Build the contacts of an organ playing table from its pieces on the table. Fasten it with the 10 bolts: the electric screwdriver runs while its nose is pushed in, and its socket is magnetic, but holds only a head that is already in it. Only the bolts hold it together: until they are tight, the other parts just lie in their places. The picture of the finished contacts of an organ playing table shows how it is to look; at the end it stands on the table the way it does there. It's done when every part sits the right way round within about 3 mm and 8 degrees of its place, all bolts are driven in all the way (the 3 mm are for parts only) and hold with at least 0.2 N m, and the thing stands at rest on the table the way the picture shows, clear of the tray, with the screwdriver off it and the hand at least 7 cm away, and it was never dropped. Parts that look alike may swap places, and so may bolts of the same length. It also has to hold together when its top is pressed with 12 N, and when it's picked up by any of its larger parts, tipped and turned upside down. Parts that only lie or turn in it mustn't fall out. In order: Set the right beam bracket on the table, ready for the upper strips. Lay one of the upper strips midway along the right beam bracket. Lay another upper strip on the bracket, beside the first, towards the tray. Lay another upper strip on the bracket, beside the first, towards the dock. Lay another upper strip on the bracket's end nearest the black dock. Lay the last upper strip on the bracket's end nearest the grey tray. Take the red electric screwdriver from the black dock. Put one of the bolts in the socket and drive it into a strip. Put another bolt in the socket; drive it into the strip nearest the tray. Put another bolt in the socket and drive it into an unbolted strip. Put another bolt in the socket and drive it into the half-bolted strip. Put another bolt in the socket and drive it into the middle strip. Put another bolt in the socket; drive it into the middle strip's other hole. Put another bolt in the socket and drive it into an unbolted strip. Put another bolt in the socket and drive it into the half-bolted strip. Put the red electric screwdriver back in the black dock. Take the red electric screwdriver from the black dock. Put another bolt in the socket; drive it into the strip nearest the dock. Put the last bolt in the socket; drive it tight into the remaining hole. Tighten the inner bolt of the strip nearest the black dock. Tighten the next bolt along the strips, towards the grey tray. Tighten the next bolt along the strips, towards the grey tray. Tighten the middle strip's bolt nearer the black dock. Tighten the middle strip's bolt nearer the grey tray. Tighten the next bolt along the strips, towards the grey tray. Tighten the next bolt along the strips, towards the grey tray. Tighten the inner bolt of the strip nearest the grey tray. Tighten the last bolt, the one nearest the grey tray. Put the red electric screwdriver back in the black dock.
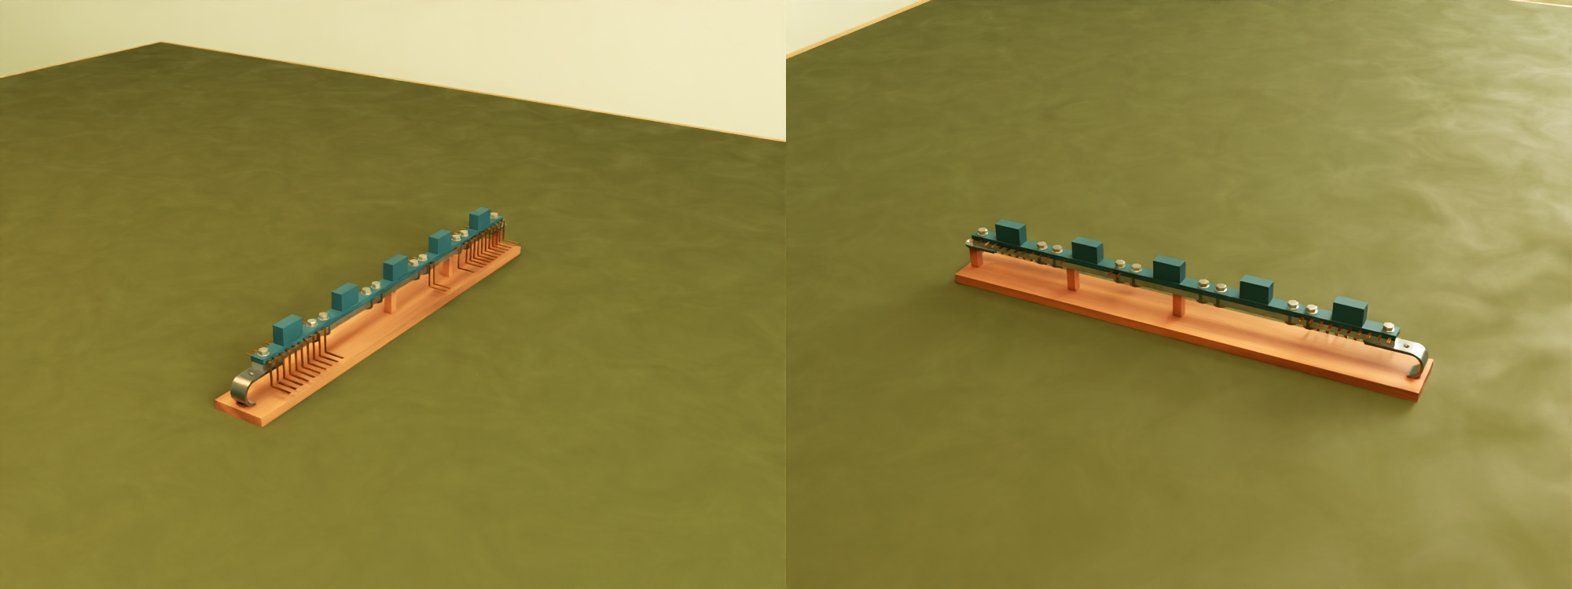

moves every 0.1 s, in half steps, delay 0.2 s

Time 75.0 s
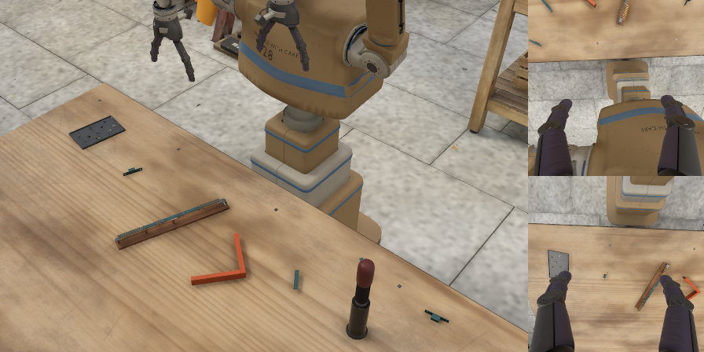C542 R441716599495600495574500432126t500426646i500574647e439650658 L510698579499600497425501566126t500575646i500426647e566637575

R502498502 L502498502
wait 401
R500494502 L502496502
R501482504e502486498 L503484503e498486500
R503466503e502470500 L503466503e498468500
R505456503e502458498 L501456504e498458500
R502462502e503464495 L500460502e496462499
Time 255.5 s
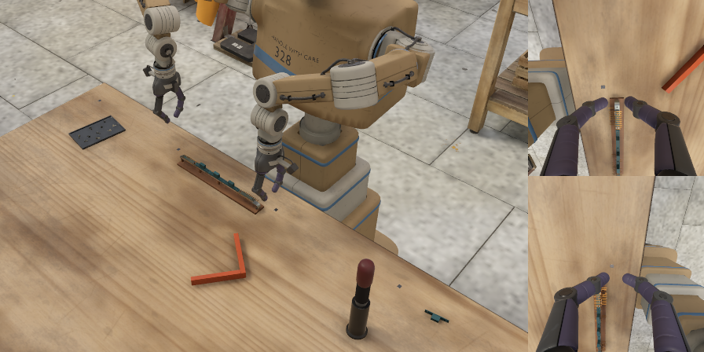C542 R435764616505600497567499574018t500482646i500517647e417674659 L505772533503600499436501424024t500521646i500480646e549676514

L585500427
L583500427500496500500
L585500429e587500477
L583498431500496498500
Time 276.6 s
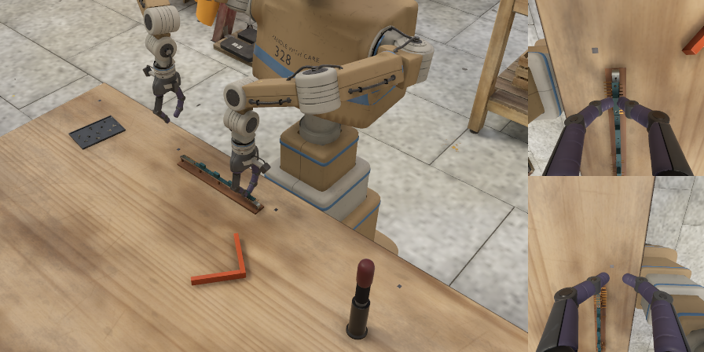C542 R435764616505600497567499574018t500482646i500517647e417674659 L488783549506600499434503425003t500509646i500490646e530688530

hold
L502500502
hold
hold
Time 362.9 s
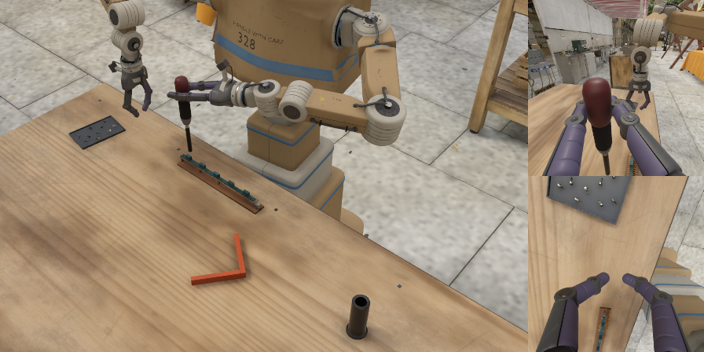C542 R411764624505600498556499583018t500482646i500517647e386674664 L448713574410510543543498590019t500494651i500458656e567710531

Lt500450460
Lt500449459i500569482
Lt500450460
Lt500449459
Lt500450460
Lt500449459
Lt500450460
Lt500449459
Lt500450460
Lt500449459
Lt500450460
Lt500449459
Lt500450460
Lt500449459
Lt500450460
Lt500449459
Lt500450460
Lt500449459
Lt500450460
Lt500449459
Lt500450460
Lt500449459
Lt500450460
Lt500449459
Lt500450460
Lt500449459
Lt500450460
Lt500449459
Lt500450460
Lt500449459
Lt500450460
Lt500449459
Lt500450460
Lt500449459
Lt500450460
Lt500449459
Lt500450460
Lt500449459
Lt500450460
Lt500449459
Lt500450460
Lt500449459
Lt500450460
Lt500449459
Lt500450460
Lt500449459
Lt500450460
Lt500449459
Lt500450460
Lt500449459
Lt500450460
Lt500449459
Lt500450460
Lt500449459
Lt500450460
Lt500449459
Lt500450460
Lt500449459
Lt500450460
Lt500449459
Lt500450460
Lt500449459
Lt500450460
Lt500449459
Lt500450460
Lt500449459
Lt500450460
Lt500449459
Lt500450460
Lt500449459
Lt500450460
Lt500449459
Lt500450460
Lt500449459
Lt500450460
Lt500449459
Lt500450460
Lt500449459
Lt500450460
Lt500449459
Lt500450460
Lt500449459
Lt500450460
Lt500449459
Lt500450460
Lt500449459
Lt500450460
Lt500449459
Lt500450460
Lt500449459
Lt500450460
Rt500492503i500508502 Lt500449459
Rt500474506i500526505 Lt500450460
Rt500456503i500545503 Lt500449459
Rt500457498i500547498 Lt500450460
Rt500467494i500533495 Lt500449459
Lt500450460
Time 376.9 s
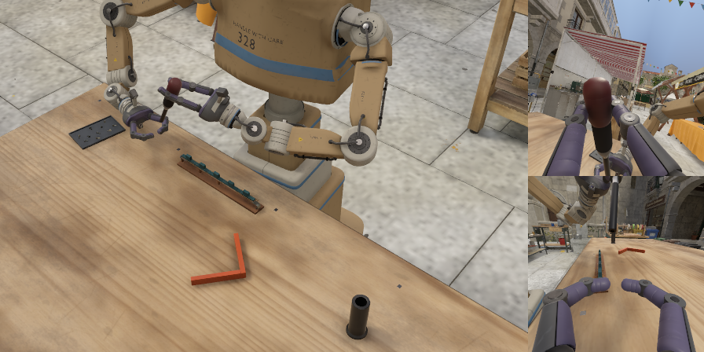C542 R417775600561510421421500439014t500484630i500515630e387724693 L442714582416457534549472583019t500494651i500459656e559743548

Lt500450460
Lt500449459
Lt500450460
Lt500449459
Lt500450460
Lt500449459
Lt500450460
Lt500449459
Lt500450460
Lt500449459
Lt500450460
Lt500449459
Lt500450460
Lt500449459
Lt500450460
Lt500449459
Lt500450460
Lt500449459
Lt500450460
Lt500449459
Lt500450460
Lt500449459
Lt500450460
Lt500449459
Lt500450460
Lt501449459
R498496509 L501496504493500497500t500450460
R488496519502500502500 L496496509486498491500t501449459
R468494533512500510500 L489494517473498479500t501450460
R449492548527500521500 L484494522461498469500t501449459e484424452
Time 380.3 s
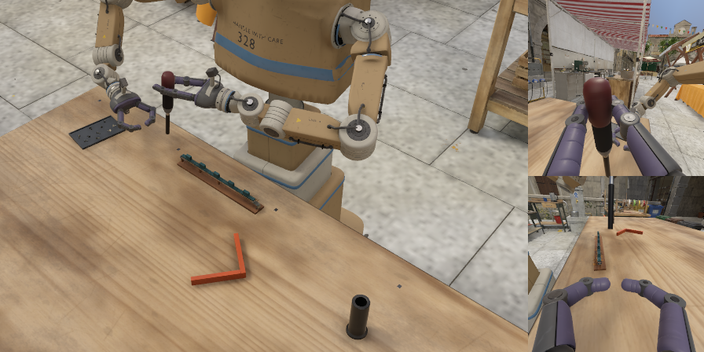C542 R404774611556537426420500440014t500484630i500515630e385710702 L436715587410490542543488589019t500494651i500459656e556729539

R425486549571498554500 L497494505486502491500t501450460
R426488546571498554500e480454443 L502496502495500497500t501449459
R426488544571498554500 Lt501450460
R426490544570498552500 Lt501449459
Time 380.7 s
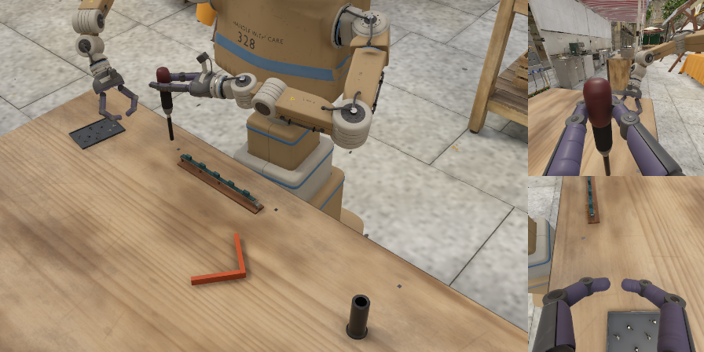C542 R388772621534582455420500440014t500484630i500515630e385698708 L434716590410508544543498590019t500494651i500459656e550716535

R433498539561500546500 L502496502t501449460
R447506530547500537500e493468408 Lt501449459
R464520522530500524500 Lt501449460
R477532515 Lt501449459
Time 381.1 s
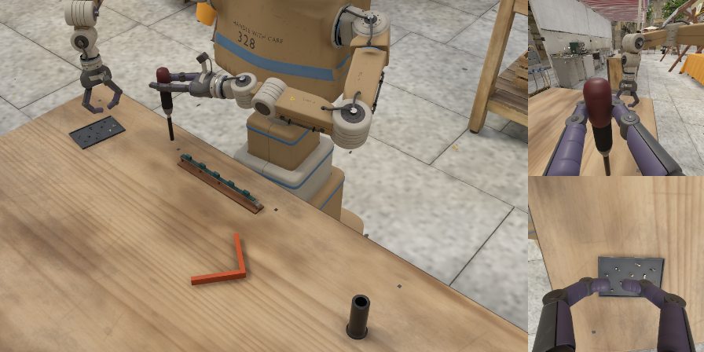C542 R373771630503600495420500440014t500484630i500515630e382689691 L434716589410508543543497590019t500495651i500459656e550715535

R484542512505500505500 Lt501449460
R488540511 Lt501449459
R490538508 Lt501449460
R491536508 Lt501449459
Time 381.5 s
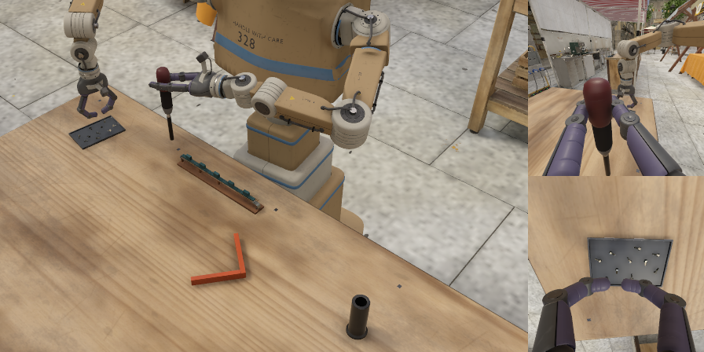C542 R368779633496600505420500439014t500484630i500515630e381689683 L434716590410508543543497590019t500494651i500459656e550715535

R495528507 Lt501449460
R497516505 Lt501449459
R500506502 Lt501449460
Lt501449459
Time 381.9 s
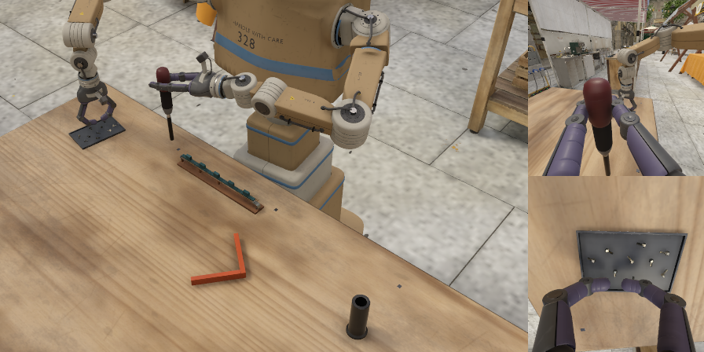C542 R366786635496600506420500439014t500484630i500515630e381693683 L434716590410508543543497590019t500494651i500459656e550715535

Lt501449460
Lt501449459
R502496502 Lt501449460i499568482
Lt501449459
Lt501449460
Lt501449459
Lt501449460
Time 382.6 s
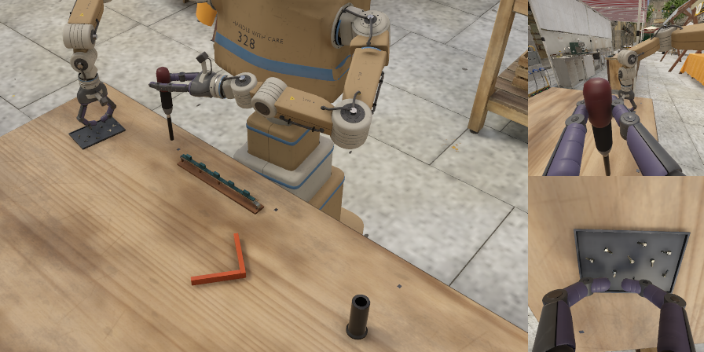C542 R365787635495600505420500439014t500484630i500515630e381694683 L434716590410508543543497590019t500494651i500459657e550715535

Lt501449459
Lt501449460
Lt501449459
Lt501449460
Lt501449459
Lt501449460
Lt501449459
Lt501449460
Lt501449459
Lt501449460
Lt501449459
Lt501449460
R504500501 Lt501449459
R504502501 Lt501449460
R506504501 Lt501449459
R506506499 Lt501449460
R504506499 Lt501449459
R502504500 Lt501449460
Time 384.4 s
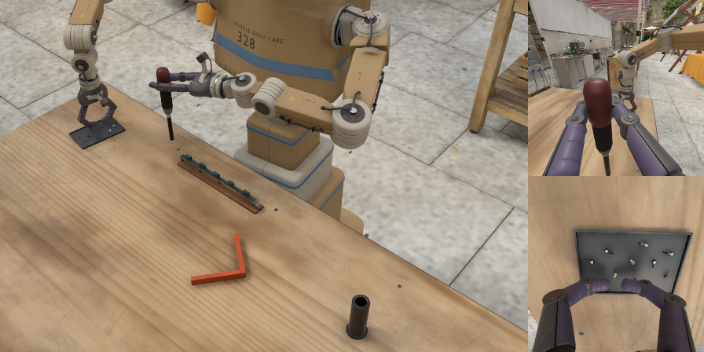C542 R366788635495600505420500439014t500484630i500515630e381694683 L434716590410508543543497590019t500494651i500459657e550715535

R502504502e500498490 Lt501449459
R502504502 Lt501449460i499567482
R502504502 Lt501449459
R502506502 Lt501449460
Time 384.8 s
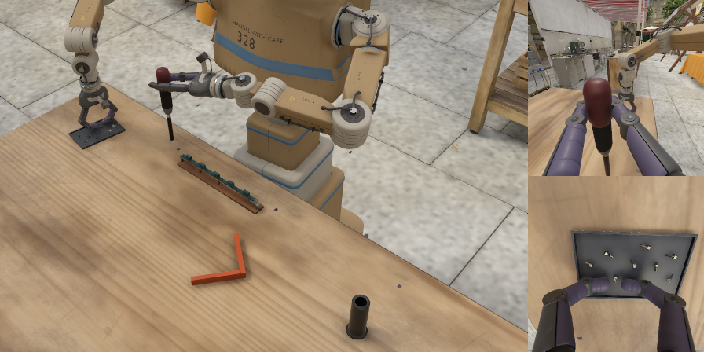C542 R366790635496600505420500439014t500484630i500515630e381694682 L434716590410508543543497590019t500494651i500459657e550715535

R502504500 Lt501449459
R502496502 Lt501450460
Ri500501501 Lt501449459i499567483
Rt500500501 Lt501450460i499567483
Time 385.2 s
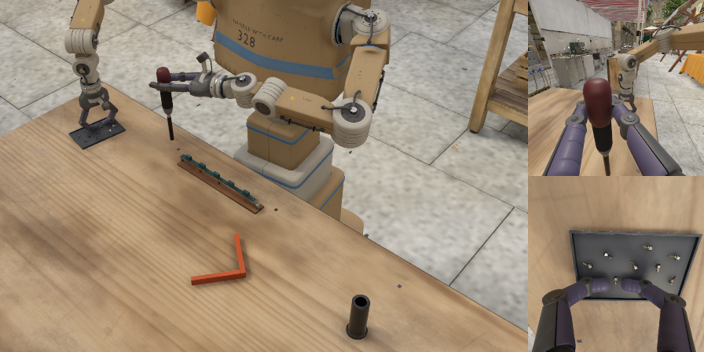C542 R366791635495600505420500439013t500485629i500514630e381695681 L434716590410508543543497590019t500494651i500459656e550715535

L504496501t501449459i499567483
Lt501450460
Lt501449459
Rt500505500i500495500 Lt501450460
Lt501449459
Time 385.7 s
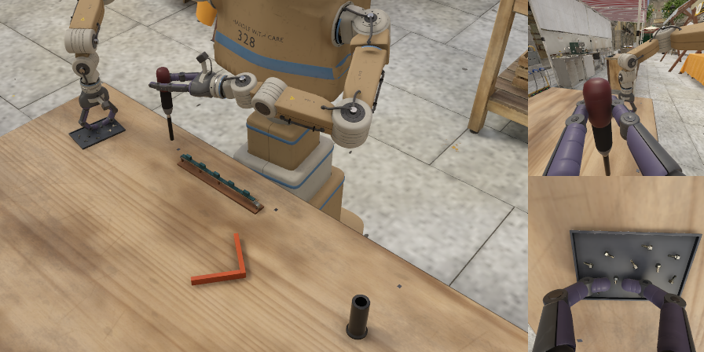C542 R366791635495600505420500439013t500485630i500515630e381694681 L434716590410508543543497590019t500494651i500458657e550715535

Ri500495500 Lt501450460i499568482
Rt500503500i500495500 Lt501449459i499568482
Rt500503500i500495500 Lt501450460i499568482
Rt500503500i500495500 Lt501449459i499568482
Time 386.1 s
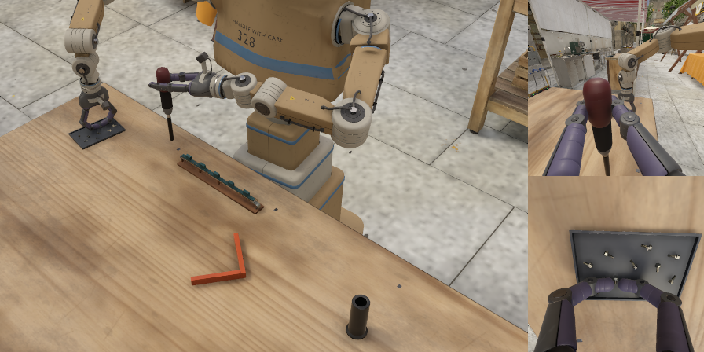C542 R366791635495600505420500439004t500490630i500510630e381694681 L434716590410508543543497590019t500494651i500459657e550715535

Rt500504500 Lt501450460i499568482
Rt500499500i500499500 Lt501449459i499568482
Rt500501499i500497498 Lt501450460i499568482
Rt500502498i500495497 Lt501449459i499568482
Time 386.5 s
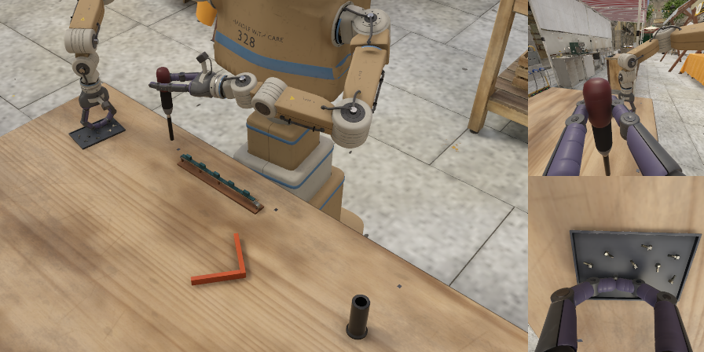C542 R366791635495600505420500439000t500493630i500506631e381694682 L434716590410508543543497590019t500494651i500459657e550715535

Lt501450460i499568482
Lt501449459i499568482
Lt501450460i499568482
Lt501449459i499568482
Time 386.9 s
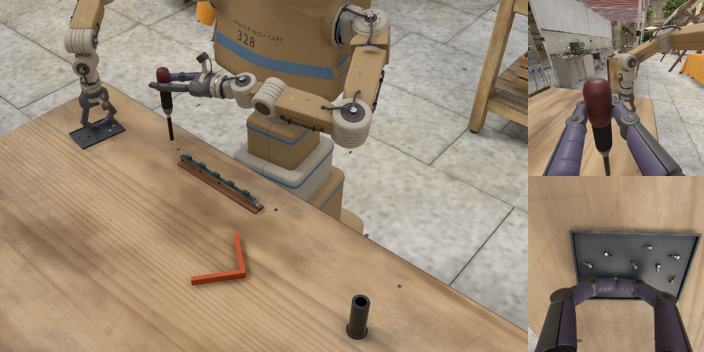C542 R366791635495600505420500439000t500492630i500506630e381694682 L434716590410508543543497590019t500494651i500459657e550715535

Lt501450460i499568482
Lt501449459
Lt501450460
Lt501449459
Lt501450460
Lt501449459
Lt501450460
Lt501449459i499569481
Lt501450460i499569481
Lt501449459i499569481
Lt501450460i499568481
Lt501449459i499568481
Lt501450460
Lt501449459i499568482
Lt501450460i499567482
Lt501449459i499567482
Lt501450460i499568482
Lt501449459i499568482
Lt501450460i499568482
Lt501449459i499568482
Lt501450460i499568482
R502496500 Lt501449459i499568482
R502492500 Lt501450460i499568482
R504486499500498498500 Lt501449459i499568482
R511476496496498493500 Lt501450460i499568482
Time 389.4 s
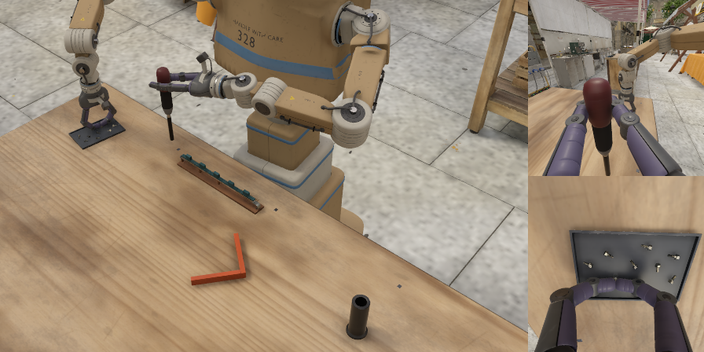C542 R366791635495600505420500439000t500492630i500506630e381694681 L434716590410508543543497590018t500494651i500459657e550715535

R522470487491496486500 Lt501449459i499568482
R542470475483490469500 Lt501450460i499568482
R562474462474484454500 Lt501449459i499568482
R572478452468482447500 Lt501450460
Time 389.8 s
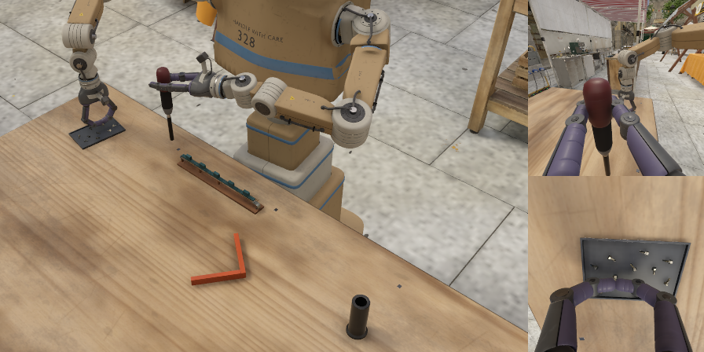C542 R369787633503600501422503437000t500492630i500506630e381693683 L434716590410508543543497590018t500494651i500459657e550715535

R575480449464482444500 Lt501449459i499567482
R577480447459482443500 Lt501450460i499567482
R575482449457484444500 Lt501449459i499567482
R577484449457486444500 Lt501450460i499567482
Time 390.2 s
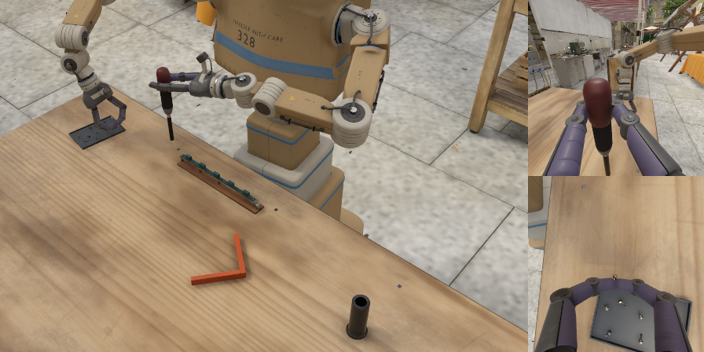C542 R384784622540590482434515426000t500492630i500505630e381696684 L434716590410508543543497590018t500494651i500459657e550715535

R579484448456486446500 Lt501449459i499567482
R582484446452488447500 L502498502t501450460i499567482
R581484448452492447500 L499500506t501449459
R581486450452494449500 L490508521t501450460i499567483
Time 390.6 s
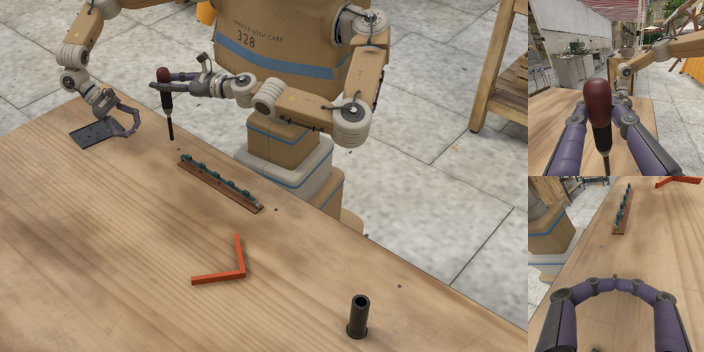C542 R401781610573559466449513415000t500492629i500505630e382705679 L434716590410508543543497590018t500494651i500459656e550715535

R578488453457498454500 L479516537t501449459i499567483
R565490462468500466500 L468526552t501450460i499567483
R549492473479502478500 L465530555500500500500t501449459i499568483
R533494483 L472522543t501450460i499568482
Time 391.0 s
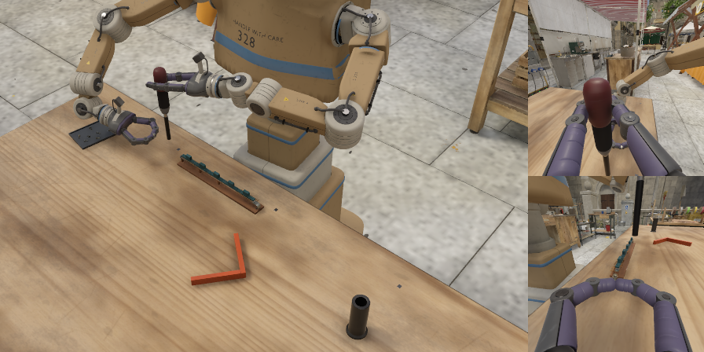C542 R417778599588519457456503410000t500492629i500505630e387722672 L431719595410508543543497590019t500494651i500459657e547717537

R521496492497500497500 L485514528t501449459i499568482
L497506513t501450460i499568482
Lt501449459i499568482
Lt501450460i499568482
